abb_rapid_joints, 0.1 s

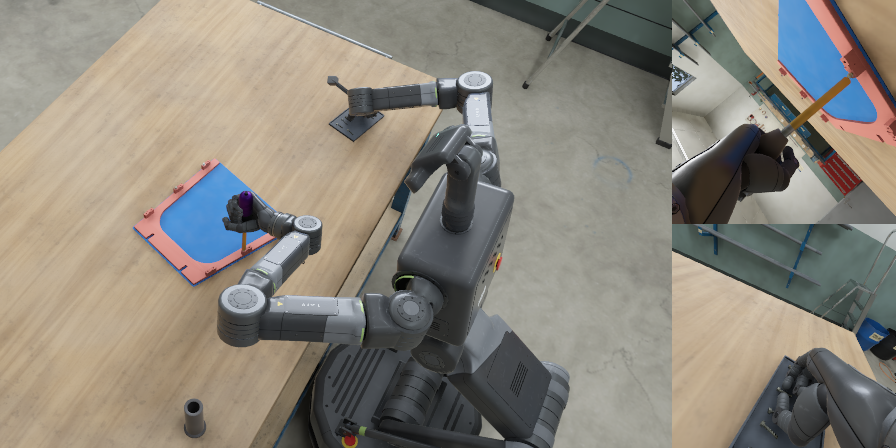R joints 73 73 -79 102 41 -93 134, 479 -517 -2, 24 -5 -97, -12 -99 2, 0, tips 18 37 105, 18 58 108, 6 43 74, -10 40 66, -22 39 59. L joints 102 32 -109 126 3 -90 10, 556 121 167, 81 58 -10, -56 81 18, 0, tips 35 -62 103, 20 -36 71, 5 -34 71, -9 -30 67, -21 -28 66. Torso joints 183. Base. Camera -3 1028 1631, 17 -57 -80, -89 -44 12
T_ROB_R: MoveAbsJ [73.5,72.5,-79.1,101.8,41.2,-92.8,134.1], vmax, fine, tool0;
T_ROB_R: g_MoveTo 0.0;
T_ROB_R: Set_thumb [18.2,36.8,105.3];
T_ROB_R: Set_index [18.4,57.8,107.5];
T_ROB_R: Set_middle [6.5,43.4,73.9];
T_ROB_R: Set_ring [-10.0,40.3,65.9];
T_ROB_R: Set_little [-21.6,39.3,59.3];
T_ROB_L: MoveAbsJ [102.3,32.2,-108.5,125.6,3.1,-90.0,10.4], vmax, fine, tool0;
T_ROB_L: g_MoveTo 0.0;
T_ROB_L: Set_thumb [35.4,-62.3,103.2];
T_ROB_L: Set_index [19.8,-35.6,71.1];
T_ROB_L: Set_middle [5.0,-34.2,70.8];
T_ROB_L: Set_ring [-9.1,-29.7,67.3];
T_ROB_L: Set_little [-21.0,-28.4,65.8];
Set_torso [183.3];
Set_base [0.0,0.0,0.0];

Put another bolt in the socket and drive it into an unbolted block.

T_ROB_R: MoveAbsJ [73.0,72.2,-79.5,101.5,41.0,-92.5,134.4], vmax, fine, tool0;
T_ROB_R: Set_thumb [18.2,42.9,102.7];
T_ROB_R: Set_index [19.5,50.1,103.9];
T_ROB_R: Set_middle [6.5,43.4,70.9];
T_ROB_R: Set_ring [-10.0,40.3,62.9];
T_ROB_R: Set_little [-20.6,39.3,56.3];
T_ROB_L: MoveAbsJ [102.4,32.3,-108.2,125.7,3.7,-89.9,10.3], vmax, fine, tool0;
T_ROB_L: Set_thumb [34.3,-64.7,101.9];
T_ROB_L: Set_index [21.5,-43.5,56.2];
T_ROB_L: Set_middle [4.6,-45.2,55.8];
T_ROB_L: Set_ring [-9.8,-42.5,51.1];
T_ROB_L: Set_little [-21.8,-38.5,47.9];
Set_base [0.0,-0.2,0.0];
